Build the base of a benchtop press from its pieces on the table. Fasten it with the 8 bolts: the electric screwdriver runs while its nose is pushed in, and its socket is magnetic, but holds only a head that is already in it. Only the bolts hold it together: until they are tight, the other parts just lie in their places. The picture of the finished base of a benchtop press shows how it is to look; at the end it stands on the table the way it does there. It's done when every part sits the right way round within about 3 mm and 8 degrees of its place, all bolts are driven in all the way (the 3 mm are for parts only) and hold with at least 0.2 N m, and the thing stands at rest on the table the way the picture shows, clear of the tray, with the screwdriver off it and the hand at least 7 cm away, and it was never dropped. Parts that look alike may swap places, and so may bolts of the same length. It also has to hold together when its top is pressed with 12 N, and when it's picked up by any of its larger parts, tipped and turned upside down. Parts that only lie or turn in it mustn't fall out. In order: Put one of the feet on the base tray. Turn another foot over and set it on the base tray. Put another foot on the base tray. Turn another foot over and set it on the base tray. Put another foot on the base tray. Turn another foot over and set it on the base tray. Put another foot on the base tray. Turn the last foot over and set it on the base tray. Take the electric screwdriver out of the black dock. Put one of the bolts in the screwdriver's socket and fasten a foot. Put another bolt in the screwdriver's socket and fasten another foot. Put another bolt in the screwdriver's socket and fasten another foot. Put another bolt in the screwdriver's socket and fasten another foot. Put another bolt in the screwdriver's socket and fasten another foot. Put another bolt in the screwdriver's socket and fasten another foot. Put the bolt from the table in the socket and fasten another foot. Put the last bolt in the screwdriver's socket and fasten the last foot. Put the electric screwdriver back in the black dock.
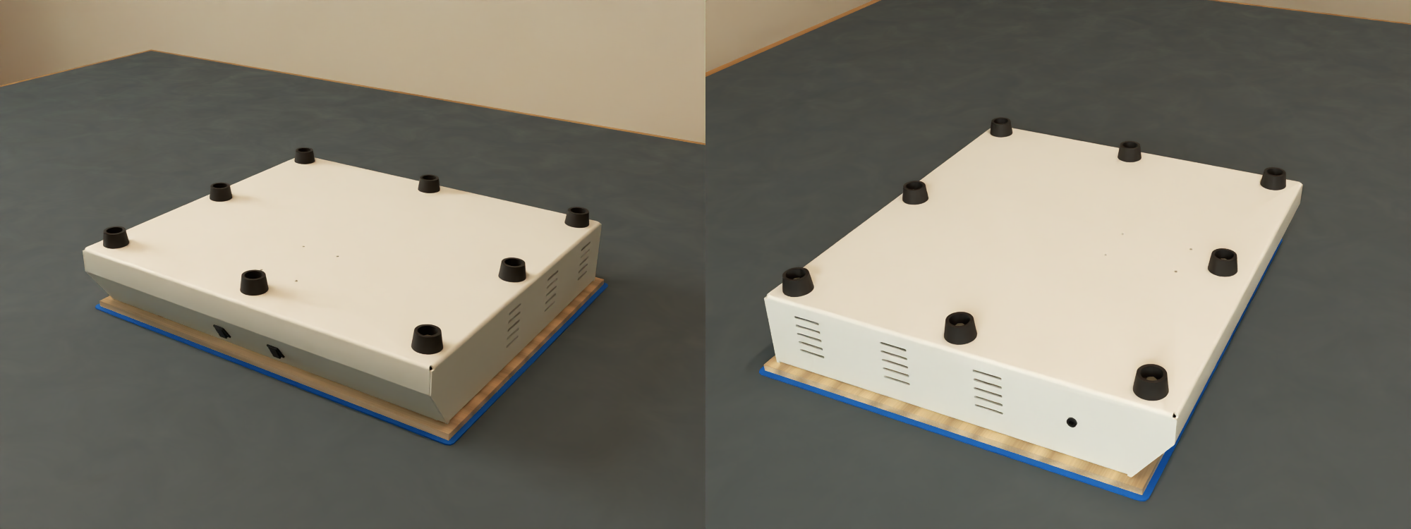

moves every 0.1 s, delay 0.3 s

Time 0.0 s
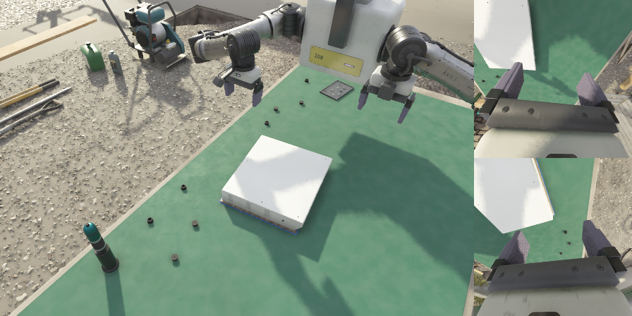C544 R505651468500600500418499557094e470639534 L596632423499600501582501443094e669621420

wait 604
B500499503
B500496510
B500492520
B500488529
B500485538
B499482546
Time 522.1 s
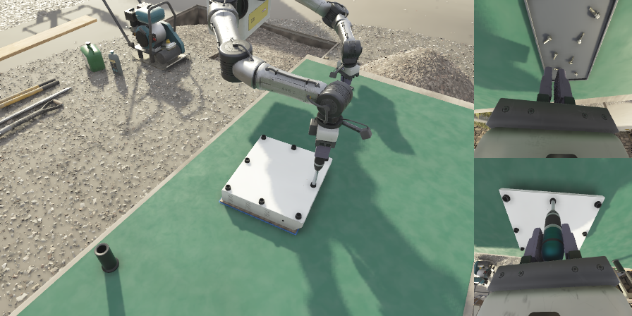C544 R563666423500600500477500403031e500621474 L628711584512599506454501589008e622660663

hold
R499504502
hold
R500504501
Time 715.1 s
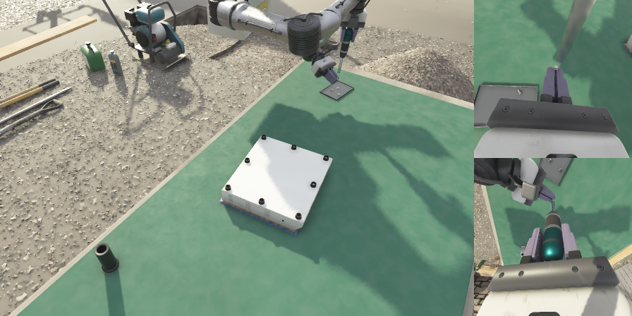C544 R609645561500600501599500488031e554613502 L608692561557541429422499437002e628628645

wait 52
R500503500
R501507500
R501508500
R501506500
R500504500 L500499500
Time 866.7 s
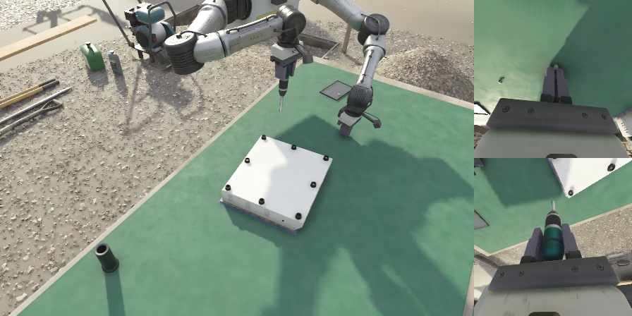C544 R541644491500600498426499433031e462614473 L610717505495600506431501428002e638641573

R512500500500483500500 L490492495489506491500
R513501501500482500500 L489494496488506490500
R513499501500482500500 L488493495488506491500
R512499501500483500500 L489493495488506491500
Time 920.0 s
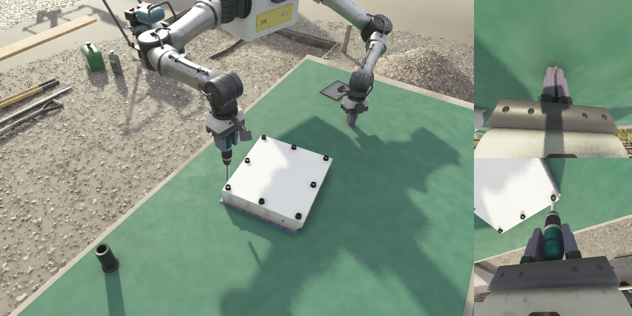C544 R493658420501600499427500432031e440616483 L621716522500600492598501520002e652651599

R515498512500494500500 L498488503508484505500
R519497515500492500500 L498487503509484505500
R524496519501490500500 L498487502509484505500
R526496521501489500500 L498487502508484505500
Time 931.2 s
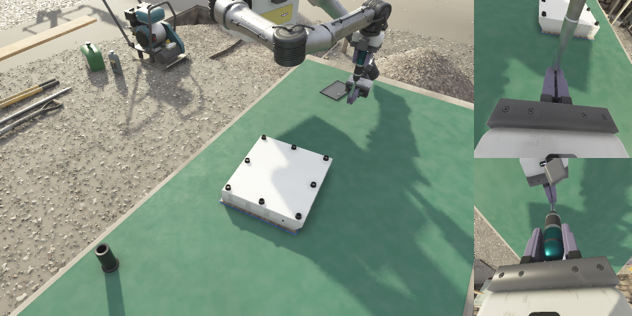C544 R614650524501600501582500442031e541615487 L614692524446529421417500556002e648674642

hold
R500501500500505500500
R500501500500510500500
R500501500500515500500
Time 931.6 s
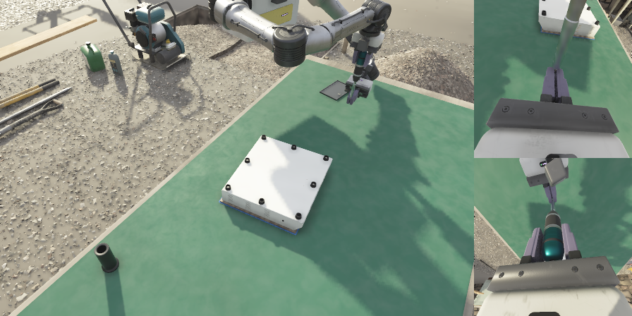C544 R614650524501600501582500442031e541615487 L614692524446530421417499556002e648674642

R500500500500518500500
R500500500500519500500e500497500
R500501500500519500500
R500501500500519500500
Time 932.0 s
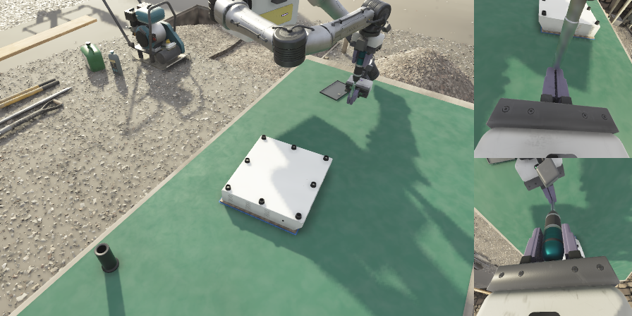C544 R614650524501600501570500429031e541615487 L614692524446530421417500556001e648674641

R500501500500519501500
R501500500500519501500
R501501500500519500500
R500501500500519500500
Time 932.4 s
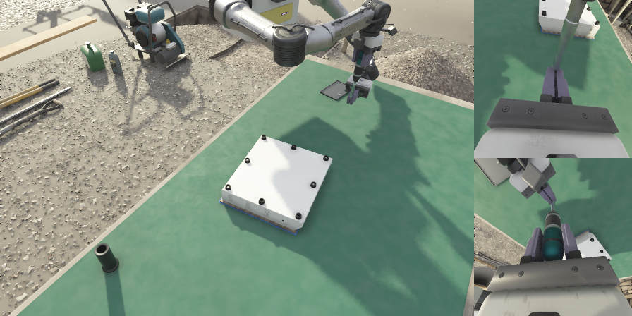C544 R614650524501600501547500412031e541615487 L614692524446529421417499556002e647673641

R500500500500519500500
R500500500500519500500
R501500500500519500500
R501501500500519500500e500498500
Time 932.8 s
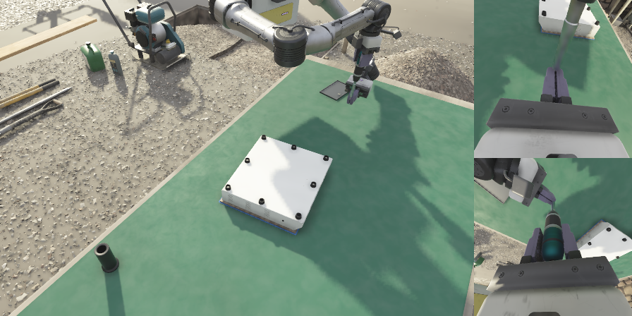C544 R614650524501600500519500402031e541615487 L614692524446530421417500556001e647673641

R500501500500519500500 Le500504500
R500500500500519500500
R500500500500519500500
R501499500500519500500
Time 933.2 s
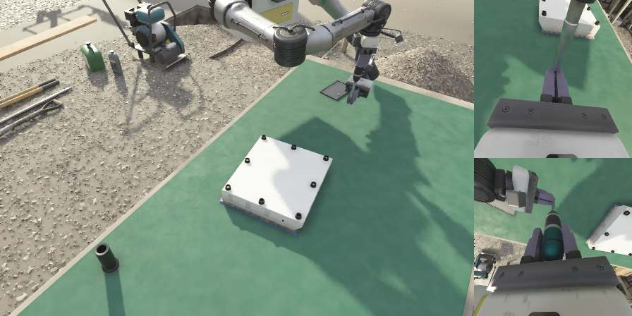C544 R615650524501600500490500401031e541615488 L614692524446530421417500556002e647673642

R501501499500516500500e499498499
R500501500500504500500 Le500500500
R500500500500493500500
L500499500499500500500
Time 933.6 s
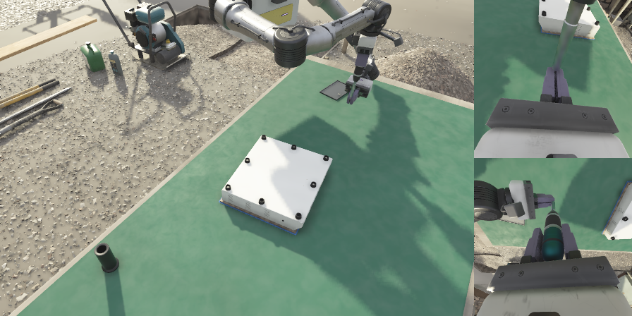C544 R615650524501600500462500408031e542616488 L614692524446529421417500556002e648674642

R500501500500498500500
hold
hold
hold
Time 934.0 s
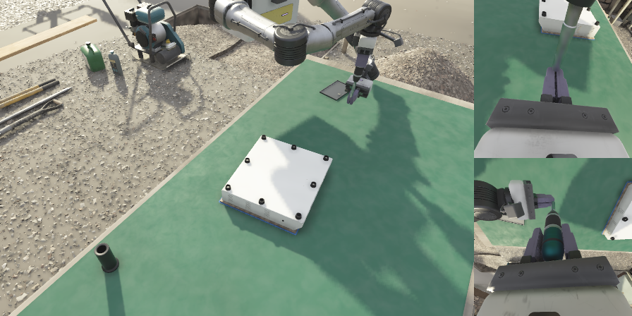C544 R615651524500600500465500406031e542615488 L614692524446529421417500556001e647674642

hold
hold
hold
hold
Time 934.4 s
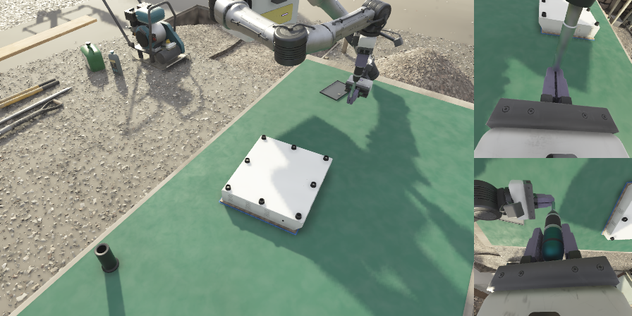C544 R615650524500600500466500406031e542615488 L614692524446529421417500556001e647674642

hold
hold
hold
R501500500500503499500
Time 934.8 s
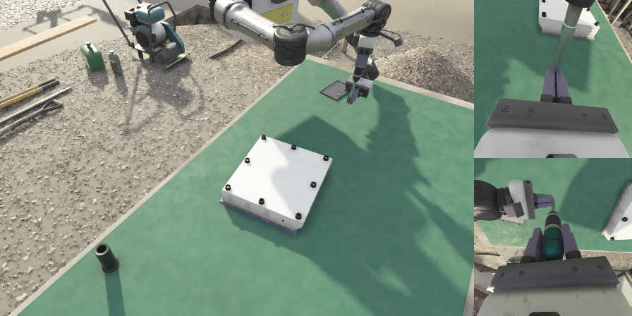C544 R614650524500600500466500406031e542615488 L614692524446529421417500556001e647674642

R502501499500504499500
R502501499500499500500
R501501500500496499500
R500501500499499499500
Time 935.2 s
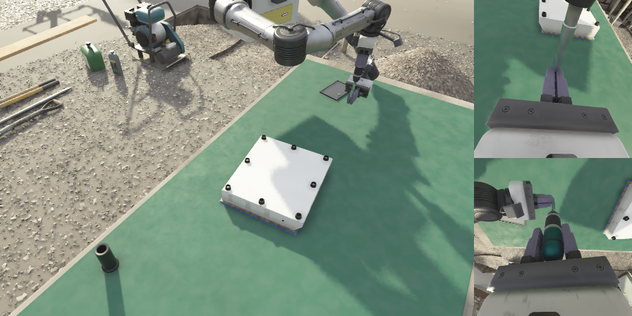C544 R615651524501600500463500407031e541615488 L614692524446529421417500556001e647674642

R500500500499503499500 L500499500500500500514
R501500499500503499500 L500499500500500500513
hold
hold
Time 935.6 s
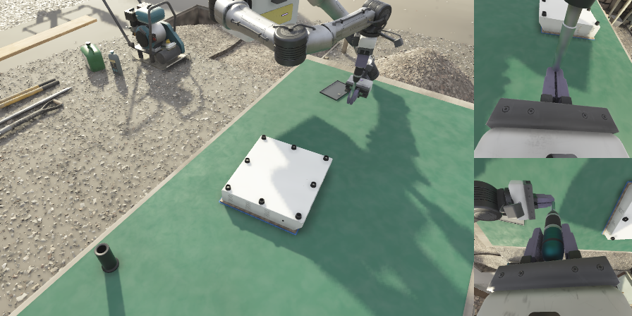C544 R615651524500600500464500407031e542615488 L614692524446529421417500556001e647674642

hold
hold
hold
hold
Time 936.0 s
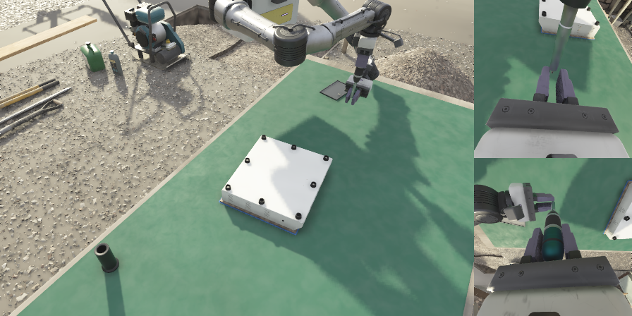C544 R615651524501600499463500407031e542615488 L614692524446529421417500556015e648674642

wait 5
R500496501
R500492501
R500488500
R500486499
R500487499
R500490500
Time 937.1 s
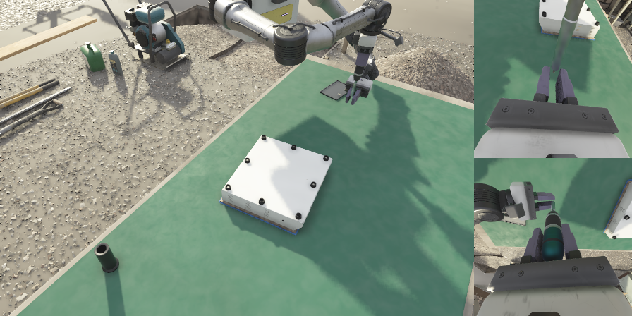C544 R615649524501600500463500407031e542614488 L614692524446529421417500556014e648674642

R500493500
R501496500
R501498500
hold
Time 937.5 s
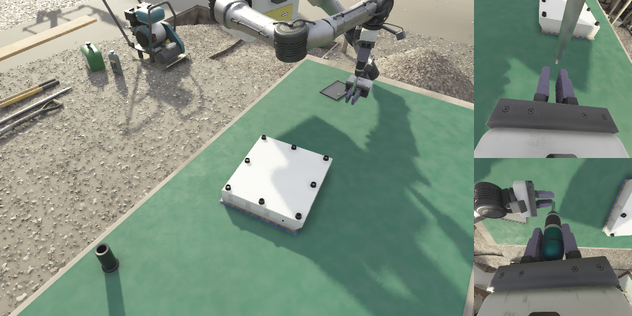C544 R615644524501600500463500407031e542612488 L614692524446529421417500556014e647674642

hold
hold
hold
hold
hold
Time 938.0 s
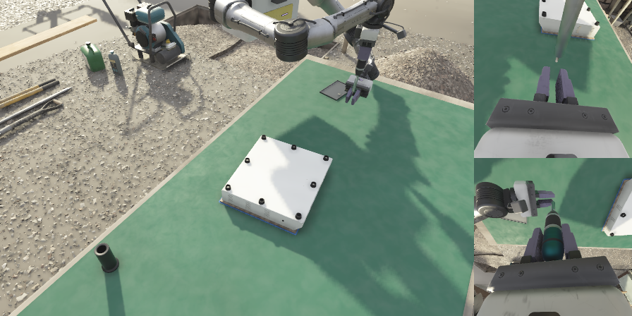C544 R615644524501600500463500407031e542611488 L614692524446529421417500556014e647674642

hold
hold
hold
hold
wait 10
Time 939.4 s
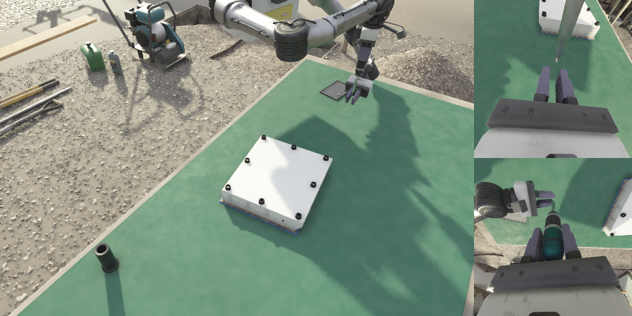C544 R615644524501600500463500407031e542611488 L614692524446529421417500556014e647674642

hold
hold
hold
hold
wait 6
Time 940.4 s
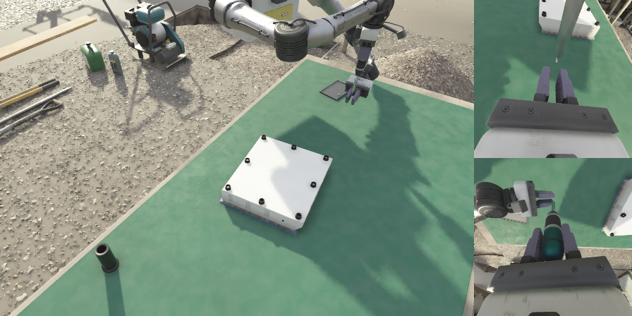C544 R615644524501600500463500407031e542611488 L614692524446529421417500556014e647674642

hold
hold
hold
hold
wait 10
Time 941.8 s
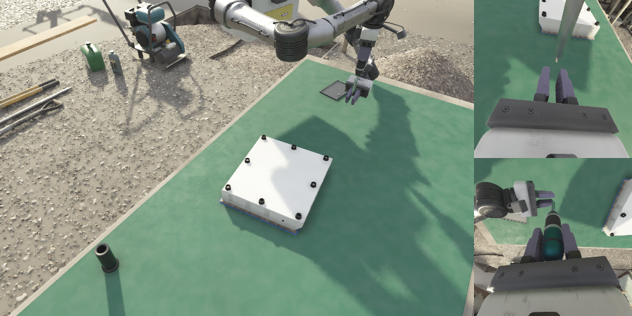C544 R615644524501600500463500407031e542611488 L614692524446529421417500556014e647674642

hold
hold
hold
hold
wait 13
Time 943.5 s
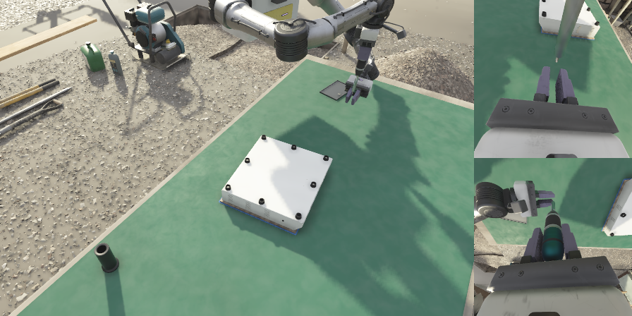C544 R615644524501600500463500407031e542611488 L614692524446529421417500556014e647674642

hold
hold
hold
hold
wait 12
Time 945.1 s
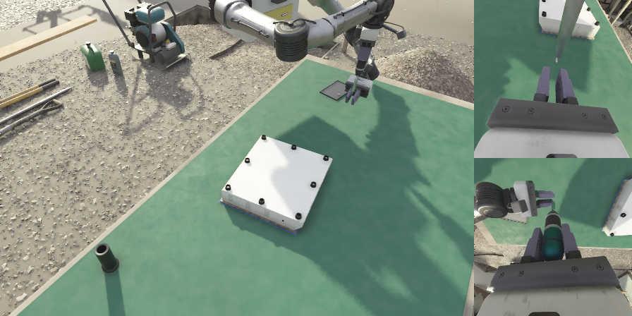C544 R615644524501600500463500407031e542611488 L614692524446529421417500556014e647674642

hold
hold
hold
hold
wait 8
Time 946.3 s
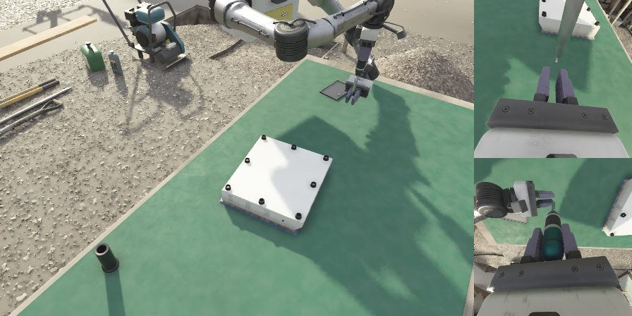C544 R615644524501600500463500407031e542611488 L614692524446529421417500556014e647674642

hold
hold
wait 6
R499499500
R496497496 L504500504
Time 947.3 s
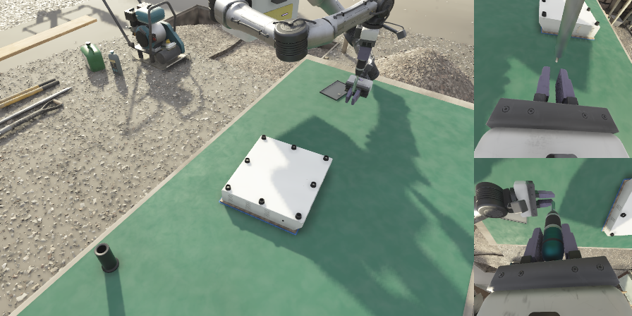C544 R615644524501600500463500407031e542611488 L614692524446529421417500556014e647674642

R491494490500501500500 L508500510
R484496480500502500500 L512499516502502498500
R477501471500502500500 L513498519504504497500
R471504464500502500500 L514497517506505495500
R467505460500502500500 L513497515509507492500
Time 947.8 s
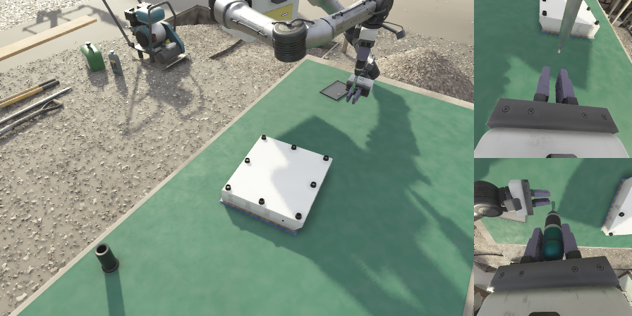C544 R613643522501600500462500407031e540611487 L616692526446529421417500556014e648674644

R466505459500503501500 L512496513510508491500
R466505459500503501500 L513495513509508490500
R465505460500503500500 L513495514508508490500
R465505459e457501489 L513495515508508490500
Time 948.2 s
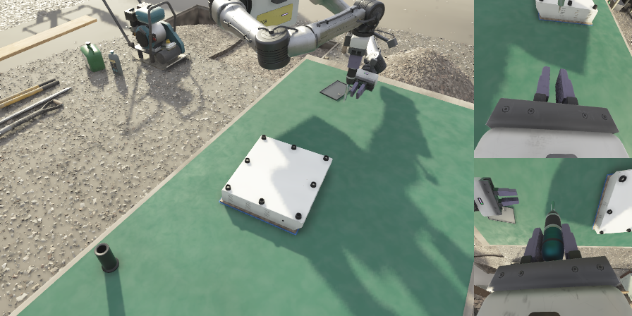C544 R601644507501600500459500409031e525613478 L621691534443541428422500562014e653667648

R466504458499502500500 L514495514509508489500e511480499
R467503458499503500500 L515495514508508489500
R468504459500503500500 L516494513507508489500
R467507460500503501500 L514497514508508488500
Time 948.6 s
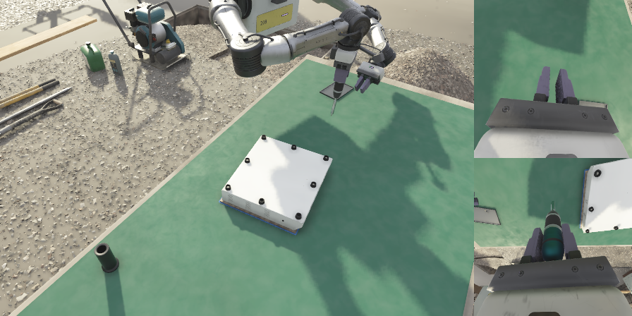C544 R586647489501600500456500410031e507615472 L627689540443558442430503571014e658659649

R466505460500503500500 L513495514508508488500
R465504458500503500500 L514495514507508489500
R465504458500503500500 L514495514507508489500
R466505458 L514494514507508488500
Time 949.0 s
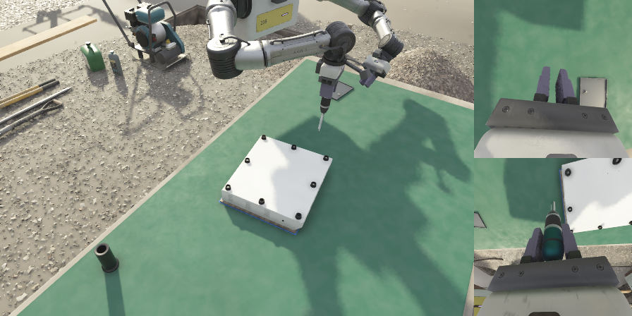C544 R572649470501600499452500412031e491616470 L633687547448574456440505580014e662651648

R467505458499502500500 L515494514507508488500
R467504459499503500500 L515495514507508488500
R466504460500503500500 L515495514507508488500
R466505460500503500500e486497502 L515494514507508488500
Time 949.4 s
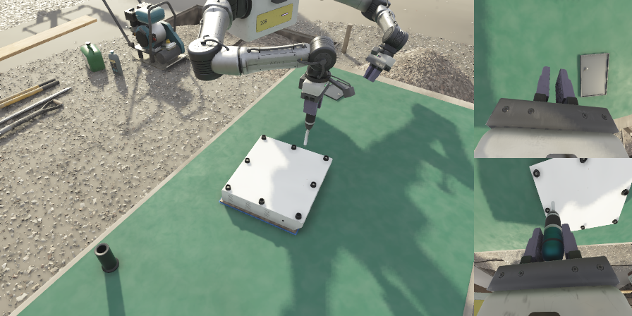C544 R557652452501600500449501414031e478617471 L639684553458586471451505587014e664645648

R466505459499503500500 L514494514506508488500e504488500
R466504458499503501500 L515493514505508488500
R466504459500503500500 L516493513505508488500
R467505461500503500500 L515494512505508488500
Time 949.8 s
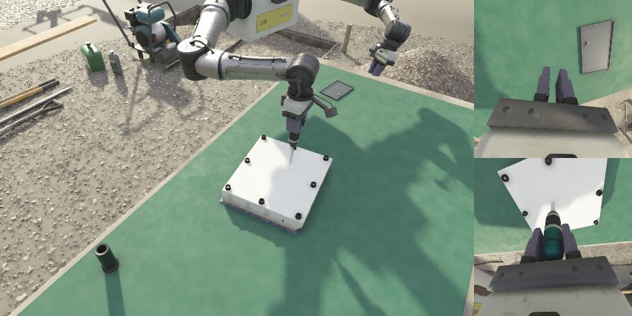C544 R542654433501600500445501417031e470617472 L646682560472595485462503593014e666641648

R470505465 L512495511504507489500
R476506470499502501500 L511496509503505491500
R485509480 L509496507502504493500
R494512491 L506497505501503495500
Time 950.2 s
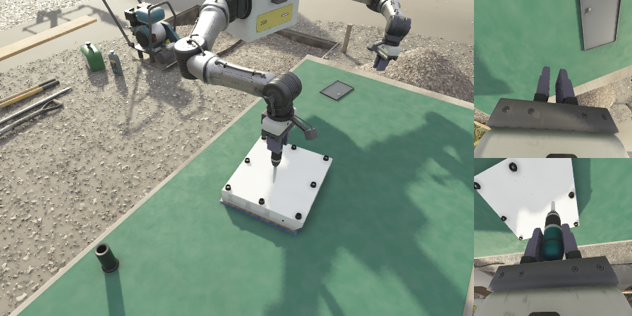C544 R528657415501600500441501419031e468617472 L653679566489599495475502597014e667636649

R499509497500500500500 L503499503
hold
hold
hold
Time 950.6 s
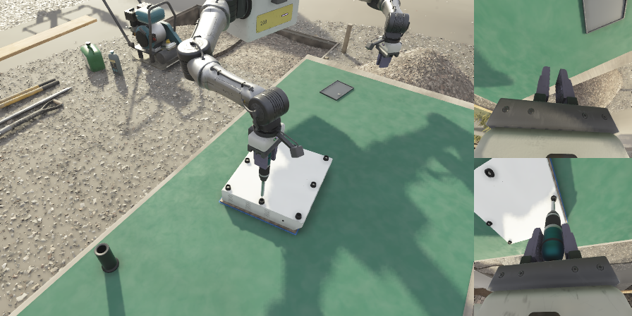C544 R520661406501600499440500420031e471618472 L656678569500600499481501598014e667634650

R500499500
hold
hold
hold
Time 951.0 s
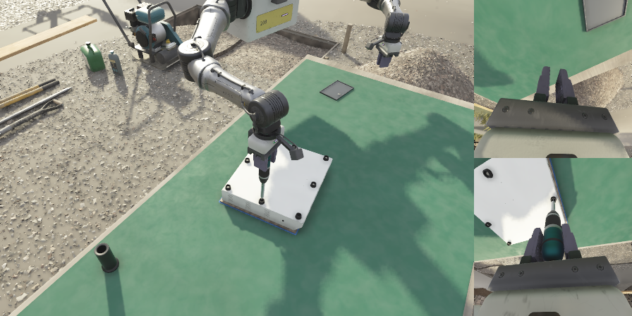C544 R520662406501600499440500420031e471619471 L656678570500600499481501598014e667634651

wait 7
R500500499
R500501498
R500503498
R500503499
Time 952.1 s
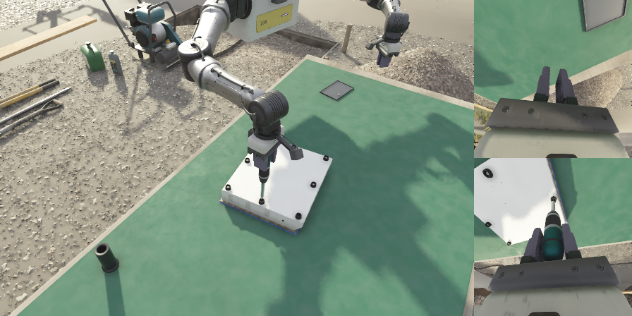C544 R520662406501600499440500420031e471619471 L656678570500600499481501598014e667634651

R500503500
R500502500
R500501500
R500501500
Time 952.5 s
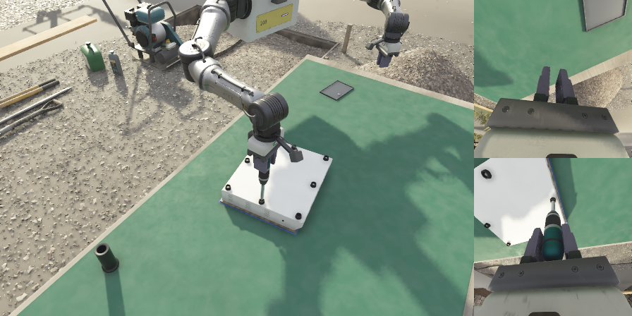C544 R520663405501600499440500420031e472619471 L656678570500600499481501598014e667634651

R500501500
R500501500
R500501500
hold
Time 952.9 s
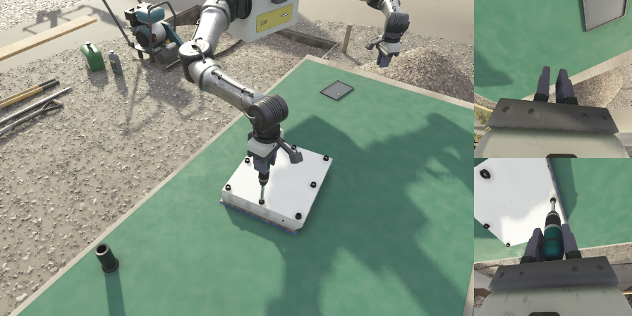C544 R520664405501600499440500420031e471620471 L656678570500600499481501598014e667634651

hold
R500499499
hold
hold
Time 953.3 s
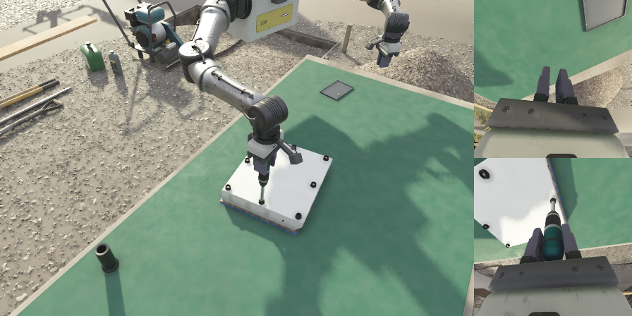C544 R520665405501600499440500420031e471620472 L656678570500600499481501598014e667634651

R500499500
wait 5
R501499500
hold
R500500500
hold
R500501500
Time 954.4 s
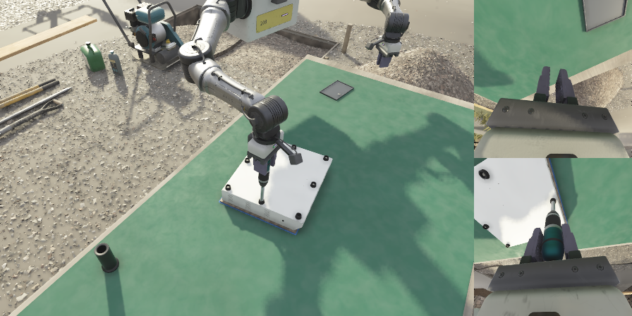C544 R520665405501600499440500420031e471620472 L656678570500600499481501598014e667634651

hold
hold
R500500500
hold
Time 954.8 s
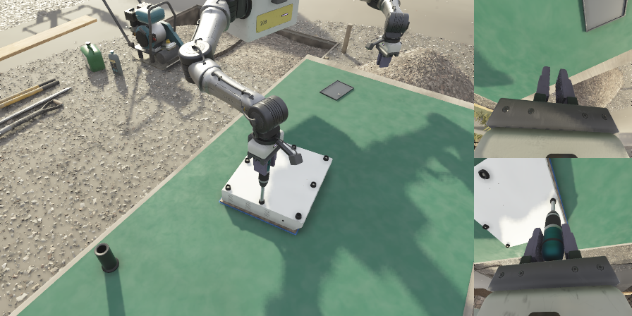C544 R520666406501600499440500420031e471620472 L656678570500600499481501598014e667634651

R500500500
R500500500
hold
hold
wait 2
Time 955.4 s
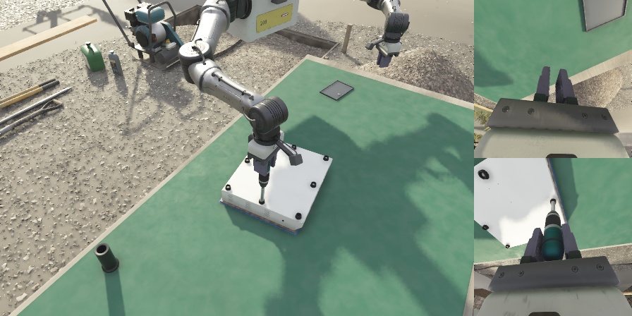C544 R520666406501600499440500420031e471621472 L656678570500600499481501598014e667634651

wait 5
R500501500
hold
R500503500
R500504500
R500505500
R500505501
hold
hold
hold
